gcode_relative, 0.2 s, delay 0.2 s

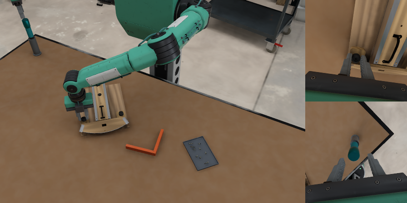R 342 -620 260, 0 0 -100, -64 -77 0, 56. L 652 -24 73, 1 0 -100, -65 76 -1, 21. Base. Camera 1224 630 1034, -60 -33 -73, -47 88 0

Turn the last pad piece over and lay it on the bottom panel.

T2 G91 G1 X-0.8 Y0.2 Z-1.7 A0.0 B0.0 C0.0 S15.9
